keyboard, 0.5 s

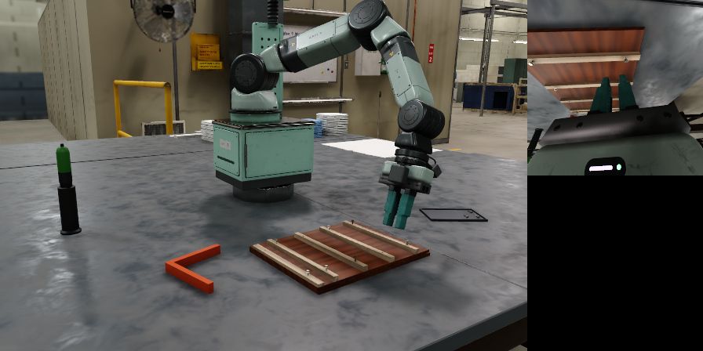R 278 299 866, -26 94 -24, 69 1 -72, 17. Camera 371, 0 22 97, 100 0 0

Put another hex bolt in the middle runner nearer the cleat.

> d71 r6 w64 i13 q8 l12 x4
